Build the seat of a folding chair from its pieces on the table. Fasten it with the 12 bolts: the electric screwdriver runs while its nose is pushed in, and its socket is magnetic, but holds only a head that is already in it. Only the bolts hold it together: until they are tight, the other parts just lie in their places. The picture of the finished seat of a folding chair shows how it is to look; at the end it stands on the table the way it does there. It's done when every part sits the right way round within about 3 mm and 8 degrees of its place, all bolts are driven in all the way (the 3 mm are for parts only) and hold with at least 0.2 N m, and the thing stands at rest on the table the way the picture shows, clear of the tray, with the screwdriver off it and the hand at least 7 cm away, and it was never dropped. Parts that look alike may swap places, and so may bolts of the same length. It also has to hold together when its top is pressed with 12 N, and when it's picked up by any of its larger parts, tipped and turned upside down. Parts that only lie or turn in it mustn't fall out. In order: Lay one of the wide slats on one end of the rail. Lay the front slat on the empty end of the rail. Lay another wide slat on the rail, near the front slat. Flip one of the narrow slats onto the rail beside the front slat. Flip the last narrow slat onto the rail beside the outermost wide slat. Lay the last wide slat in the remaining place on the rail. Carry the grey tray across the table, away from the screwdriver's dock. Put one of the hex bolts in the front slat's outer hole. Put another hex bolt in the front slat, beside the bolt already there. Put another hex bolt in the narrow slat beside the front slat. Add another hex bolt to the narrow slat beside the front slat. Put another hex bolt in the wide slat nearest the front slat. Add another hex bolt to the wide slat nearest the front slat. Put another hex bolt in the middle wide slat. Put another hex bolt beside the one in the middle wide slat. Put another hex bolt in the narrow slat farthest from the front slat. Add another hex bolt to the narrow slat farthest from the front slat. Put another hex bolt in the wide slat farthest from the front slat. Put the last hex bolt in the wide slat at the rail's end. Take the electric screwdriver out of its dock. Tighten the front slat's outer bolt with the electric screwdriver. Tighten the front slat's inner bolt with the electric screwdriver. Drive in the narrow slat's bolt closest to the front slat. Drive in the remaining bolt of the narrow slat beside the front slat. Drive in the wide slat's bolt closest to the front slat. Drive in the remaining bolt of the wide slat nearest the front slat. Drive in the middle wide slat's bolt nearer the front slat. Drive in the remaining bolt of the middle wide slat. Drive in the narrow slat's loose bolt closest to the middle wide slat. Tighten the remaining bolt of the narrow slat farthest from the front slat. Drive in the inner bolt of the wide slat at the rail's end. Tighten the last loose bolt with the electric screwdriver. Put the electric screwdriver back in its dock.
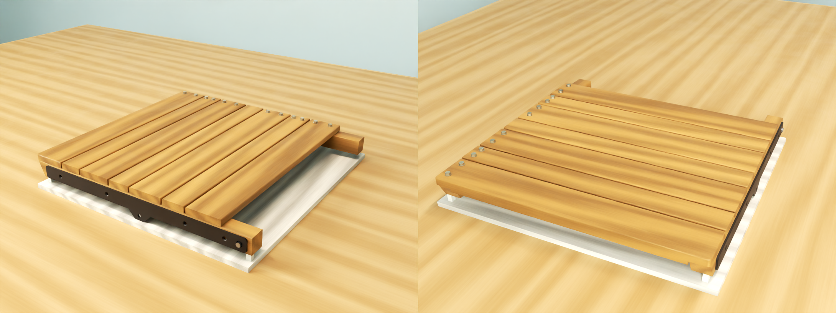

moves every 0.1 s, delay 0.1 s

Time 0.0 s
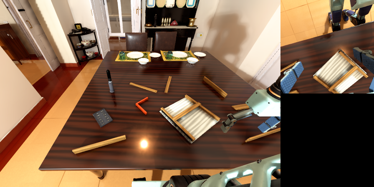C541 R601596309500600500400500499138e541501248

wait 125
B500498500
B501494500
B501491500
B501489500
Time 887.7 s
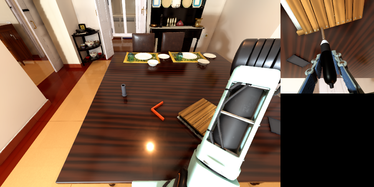C541 R660615382541587526447500585029e568525309

hold
hold
hold
hold
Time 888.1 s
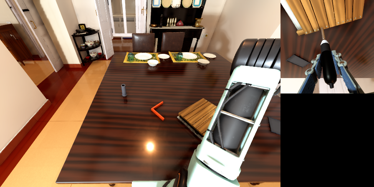C541 R660615382541587526447500585029e568525309

hold
hold
hold
hold
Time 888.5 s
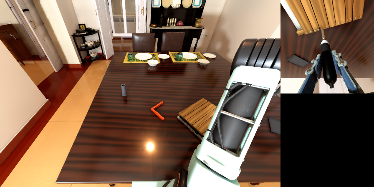C541 R660615382541587526447500585029e568525309

hold
hold
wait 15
R500500499
R500501499
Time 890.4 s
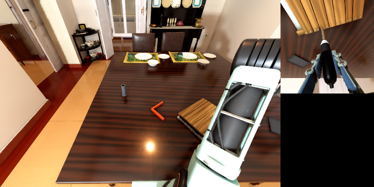C541 R660616382541587526447500585029e568525309

R500504500
R500508500
R500512500
R500512500
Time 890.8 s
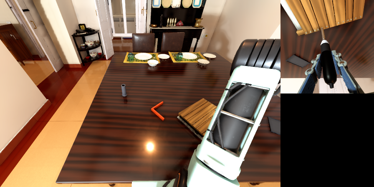C541 R660617382541587526447500585029e569526310

R500509500
R500510500
R500511500
R500512500
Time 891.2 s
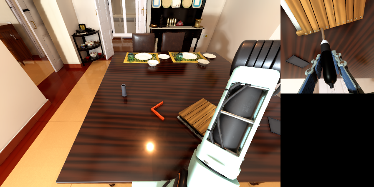C541 R660617382541587526447500585029e569526310

hold
R500513500
hold
hold
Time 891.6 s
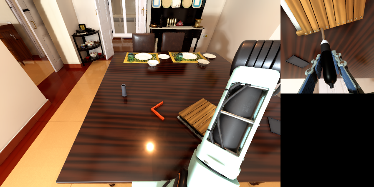C541 R660617382541587526447500585029e569526310

R500513500
hold
R500513500
hold
